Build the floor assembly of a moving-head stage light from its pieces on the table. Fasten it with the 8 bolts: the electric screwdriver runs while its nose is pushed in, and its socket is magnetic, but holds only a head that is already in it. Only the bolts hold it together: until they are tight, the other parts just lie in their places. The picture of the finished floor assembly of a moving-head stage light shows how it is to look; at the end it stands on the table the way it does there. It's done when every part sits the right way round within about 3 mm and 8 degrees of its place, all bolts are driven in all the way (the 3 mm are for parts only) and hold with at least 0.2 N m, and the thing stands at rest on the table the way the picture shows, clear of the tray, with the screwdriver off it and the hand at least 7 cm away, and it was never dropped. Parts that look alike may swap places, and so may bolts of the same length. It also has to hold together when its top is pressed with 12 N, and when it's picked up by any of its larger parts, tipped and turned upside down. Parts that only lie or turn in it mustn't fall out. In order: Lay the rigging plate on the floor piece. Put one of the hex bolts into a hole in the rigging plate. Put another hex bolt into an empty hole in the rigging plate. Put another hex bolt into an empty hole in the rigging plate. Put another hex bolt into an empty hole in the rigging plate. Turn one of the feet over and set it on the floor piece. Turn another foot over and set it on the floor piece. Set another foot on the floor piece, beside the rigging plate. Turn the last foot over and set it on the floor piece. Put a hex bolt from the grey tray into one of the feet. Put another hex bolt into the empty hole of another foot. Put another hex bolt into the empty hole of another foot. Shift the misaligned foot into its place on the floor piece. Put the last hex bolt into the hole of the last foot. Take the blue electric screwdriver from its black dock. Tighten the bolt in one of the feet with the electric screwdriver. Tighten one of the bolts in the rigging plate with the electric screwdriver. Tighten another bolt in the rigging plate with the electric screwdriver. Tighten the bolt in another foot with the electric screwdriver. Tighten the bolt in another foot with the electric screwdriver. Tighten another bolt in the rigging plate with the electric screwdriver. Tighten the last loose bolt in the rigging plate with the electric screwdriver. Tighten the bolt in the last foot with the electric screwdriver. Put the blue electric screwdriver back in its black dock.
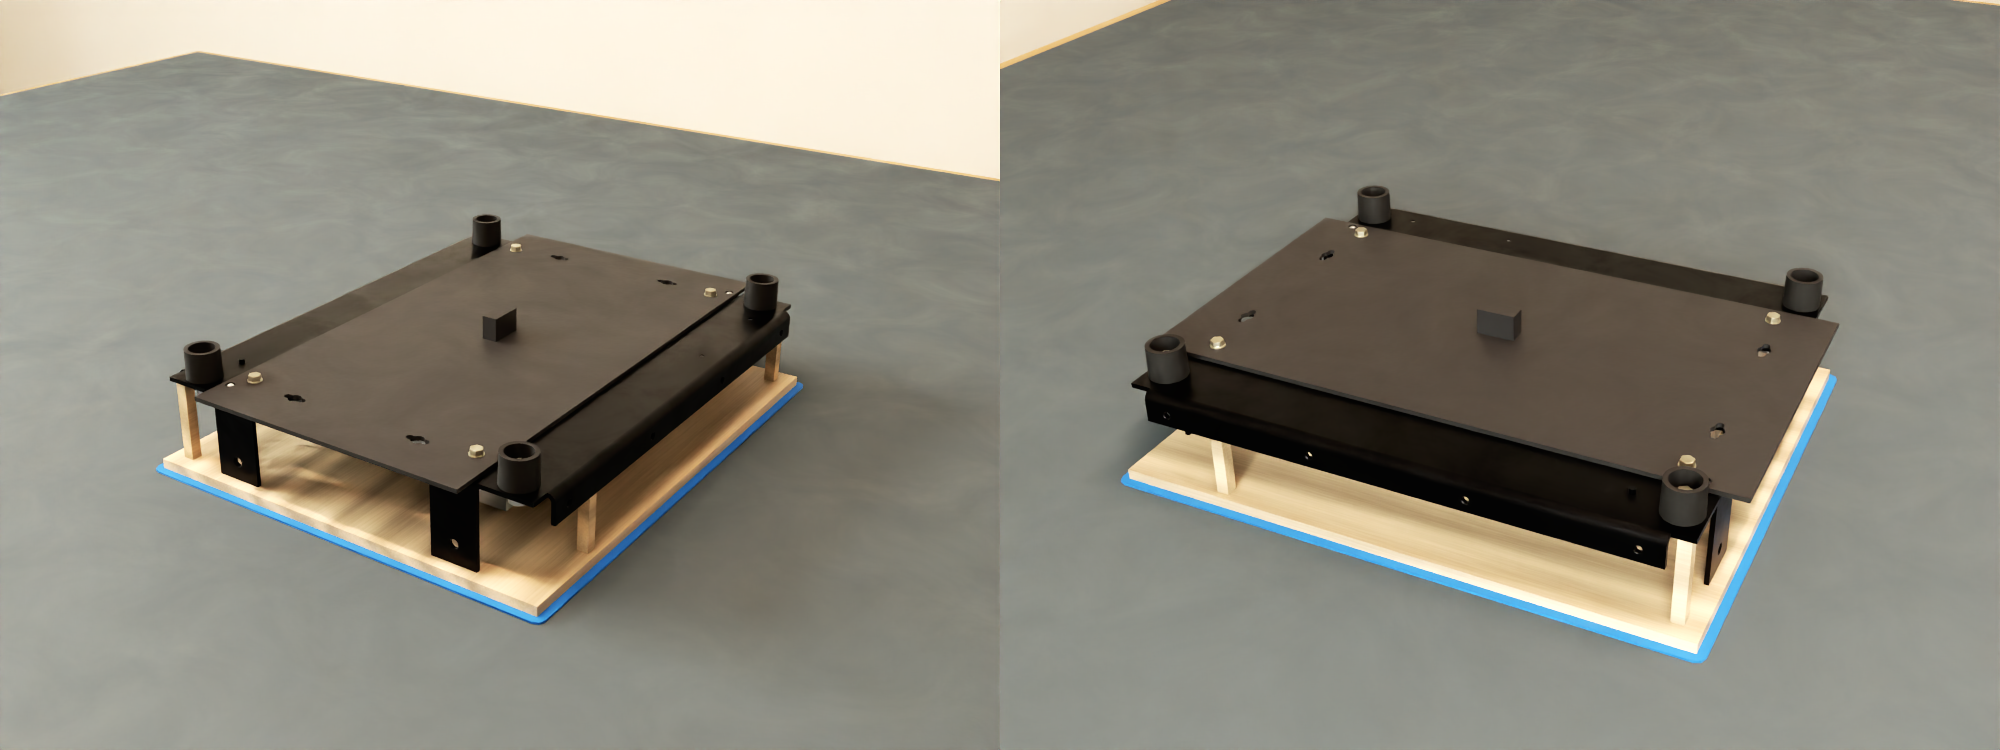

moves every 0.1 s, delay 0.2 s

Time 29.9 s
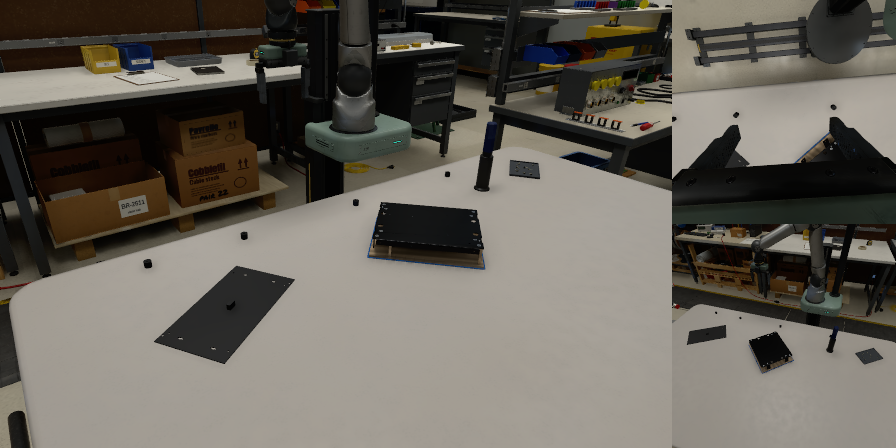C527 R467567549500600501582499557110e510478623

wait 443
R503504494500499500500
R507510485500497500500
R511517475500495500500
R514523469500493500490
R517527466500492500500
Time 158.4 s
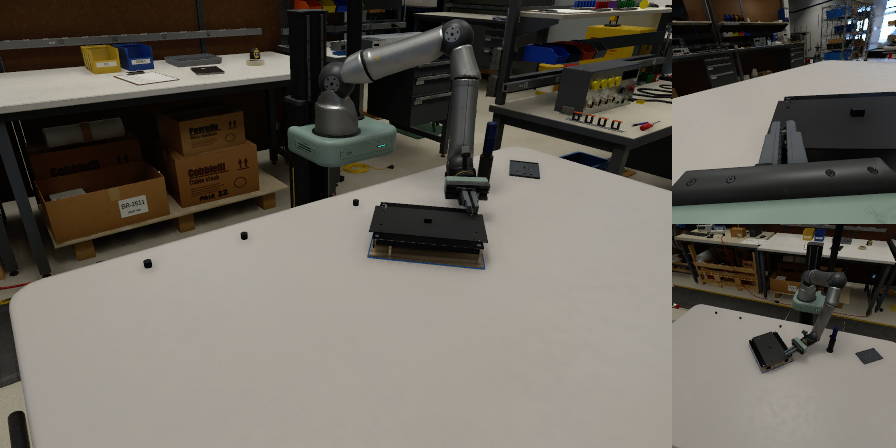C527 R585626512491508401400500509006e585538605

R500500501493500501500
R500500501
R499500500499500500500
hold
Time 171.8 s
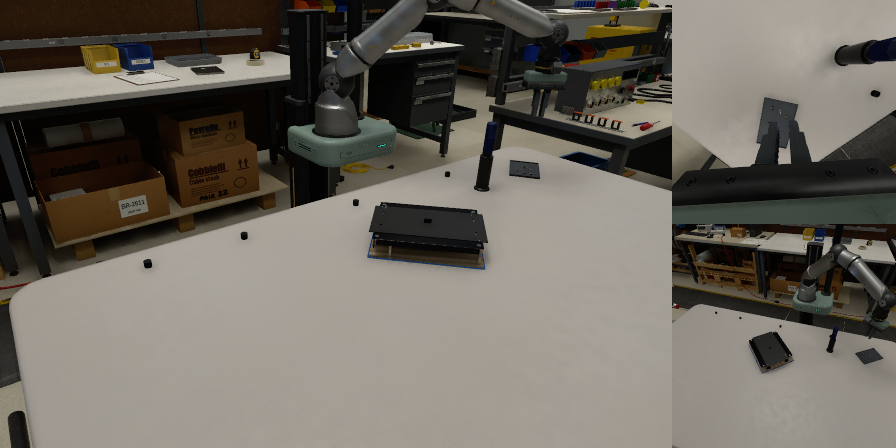C527 R655593607498600498400499503012e570508616

R509545512500499499500
R506547506
R503547502
R501541501
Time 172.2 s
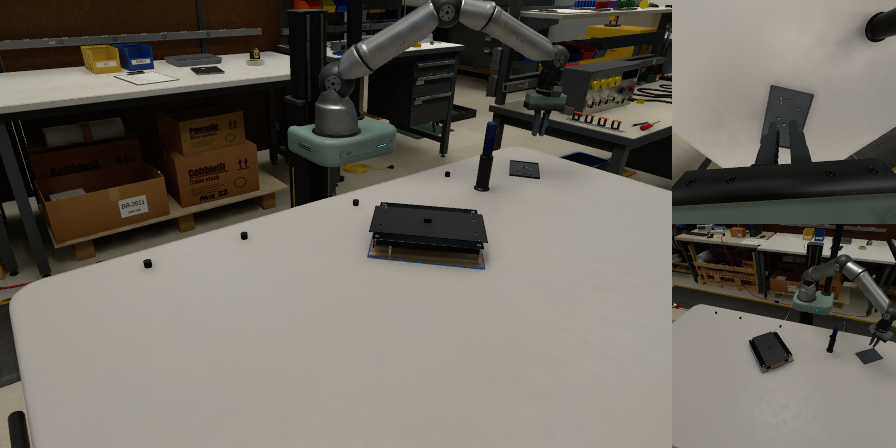C527 R662611615499600500400499503012e579518618

R500530500
R499518499
R499508499
hold
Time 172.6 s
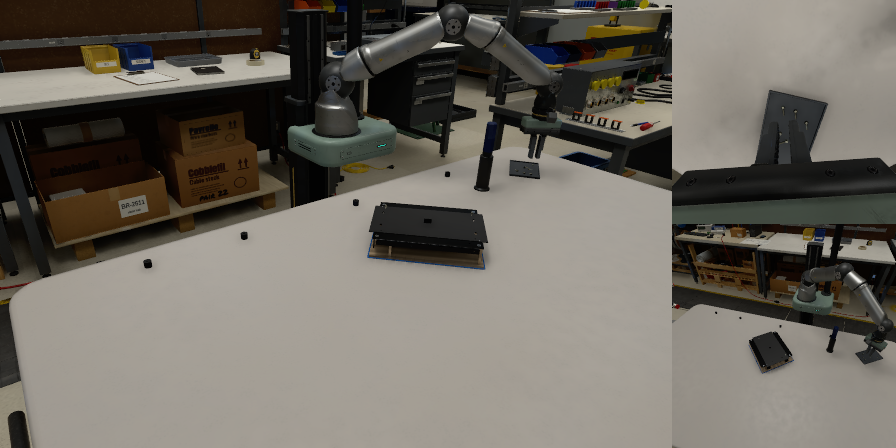C527 R663629616499600500400499503012e584527617

hold
hold
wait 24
R501505498
R501512496
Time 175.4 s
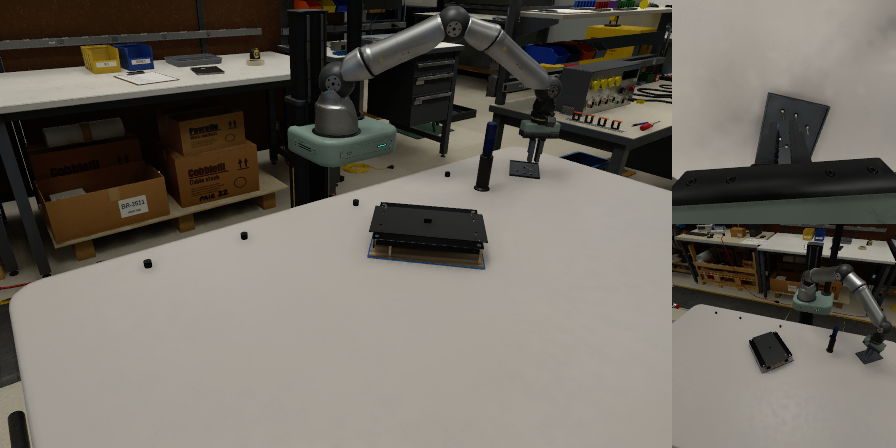C527 R662631615499600500400499503012e584528617

R501516495500499500500
R501517495
R500516497500499500500
R500513499
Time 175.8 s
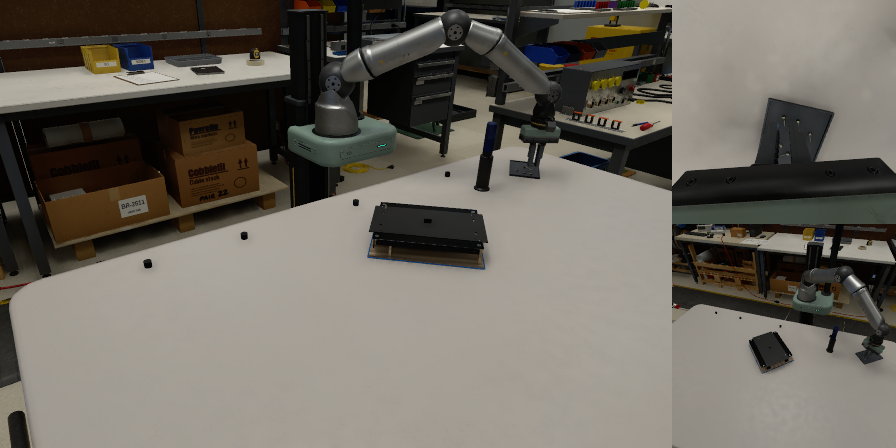C527 R663635614499600500400499502012e585530616

R500510500
R500508499
hold
R500501500
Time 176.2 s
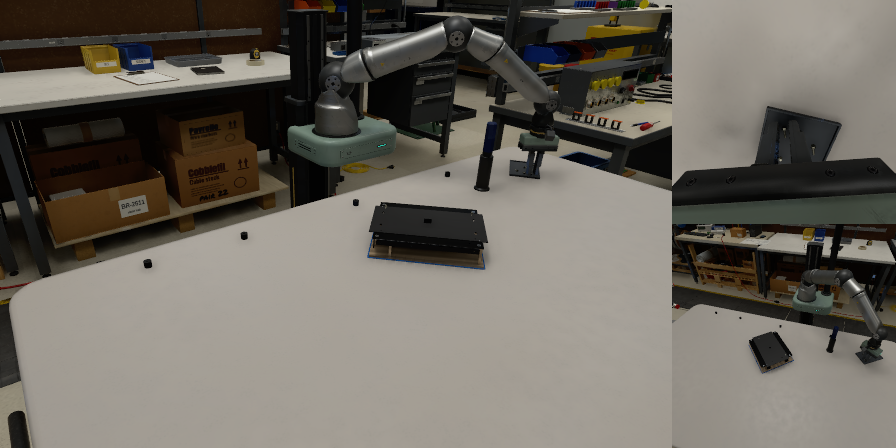C527 R663642613499600500400499501012e587535615

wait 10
R500501500500500500488
hold
hold
hold
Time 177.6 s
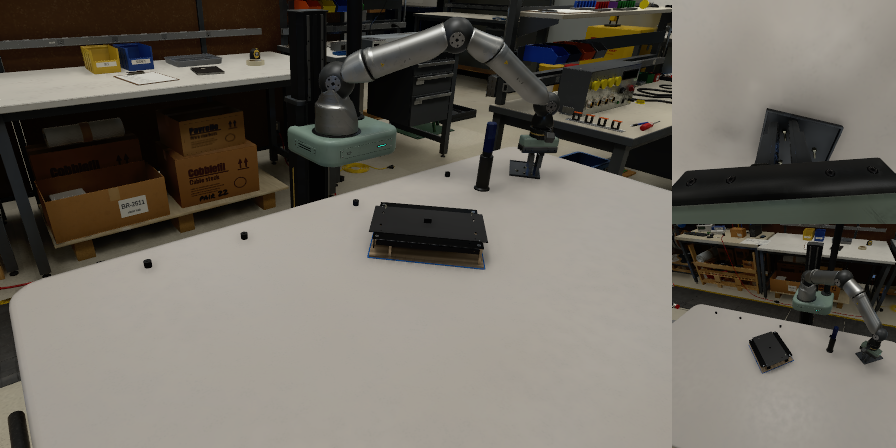C527 R663642613499600500400499501006e587535615

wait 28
R499494500
R499483500
R499470497500502500500
R498461491500506500500
R495460481500513500500
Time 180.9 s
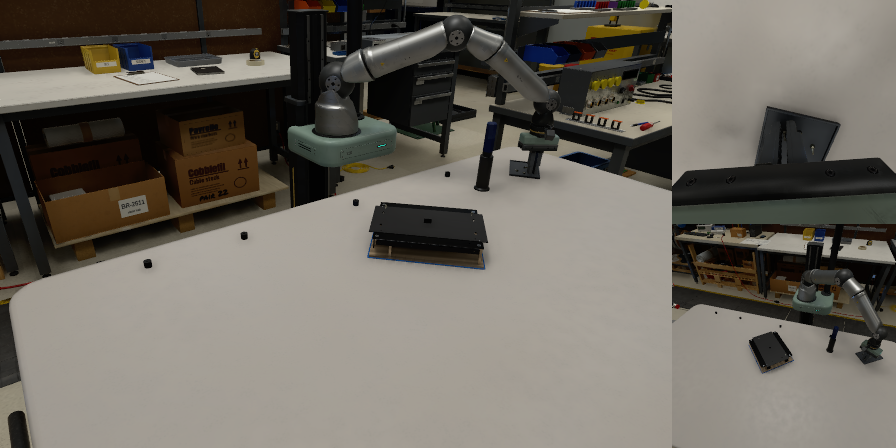C527 R663639613499600500400499501006e586532615

R491467469500522501500
R487476461500528501500
R484483456499532501500e489485493
R481487454498534501500
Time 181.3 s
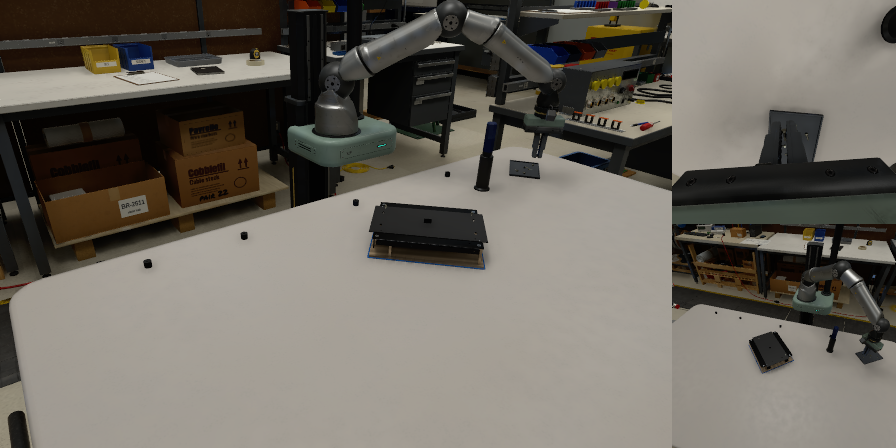C527 R660621603499600500404499527006e579521612

R480491454498535501500
R476493455498536502500
R474493457498537503500
R474494458498536504500
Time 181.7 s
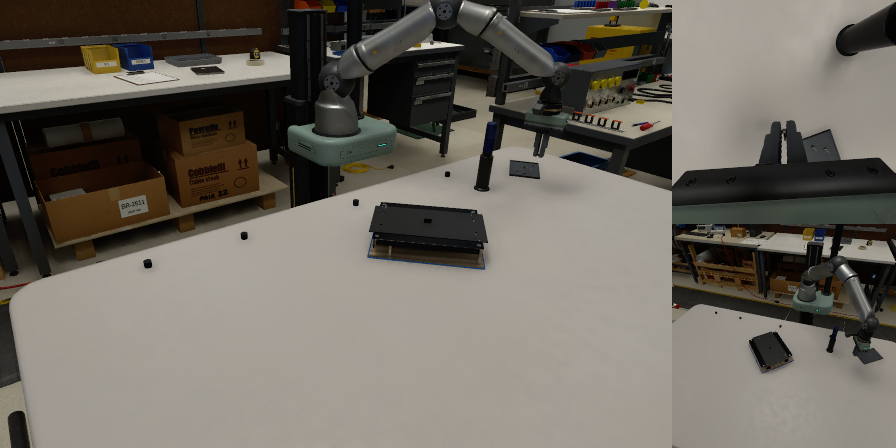C527 R652617585497600498426499567006e576517609

R472496456498536504500
R471496458498537505500
R470495461499537506500
R470496463500536506500
